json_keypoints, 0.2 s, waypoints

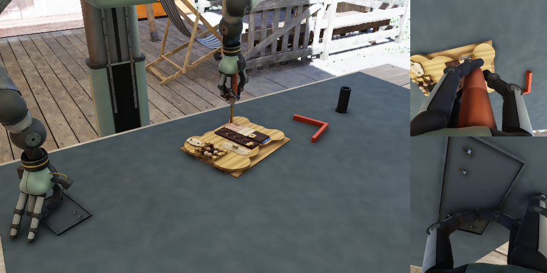R 501 -420 1, 1 -2 -100, 67 -74 2, 3, tips 0 -11 126, 23 97 134, 0 10 128, -23 98 133. L 371 251 136, 1 9 -100, 0 100 9, 27, tips 0 15 144, 23 0 146, 0 -30 146, -23 0 146. Base. Camera 1332 -454 644, -74 45 -50, 52 85 0
{"right": {"points": [499.3, -417.9, 120.7, 492.9, -411.2, 0.5, 508.4, -428.2, 1.0], "thumb": [0.0, -11.2, 126.3], "index": [23.0, 96.7, 134.3], "middle": [0.0, 9.5, 127.6], "ring": [-23.0, 97.8, 133.1]}, "left": {"points": [370.3, 240.3, 255.5, 370.9, 274.6, 138.1, 371.1, 228.1, 133.8], "thumb": [0.0, 14.8, 143.8], "index": [23.0, -0.1, 145.9], "middle": [0.0, -29.6, 146.5], "ring": [-23.0, -0.5, 145.8]}, "base": [0.0, 0.0, 0.000]}

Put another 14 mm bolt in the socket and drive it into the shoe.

{"right": {"points": [498.5, -418.9, 114.7, 492.0, -411.1, -5.3, 505.9, -426.3, -5.2], "thumb": [0.0, -11.5, 127.4], "index": [23.0, 90.7, 139.3], "middle": [0.0, 7.4, 127.7], "ring": [-23.0, 90.6, 138.8]}, "left": {"points": [370.6, 239.8, 252.7, 370.8, 267.1, 134.8, 370.8, 235.3, 131.8], "thumb": [0.0, -2.1, 136.1], "index": [23.0, 0.3, 145.8], "middle": [0.0, -2.3, 137.4], "ring": [-23.0, -1.1, 145.8]}, "base": [0.1, -0.3, 0.000]}
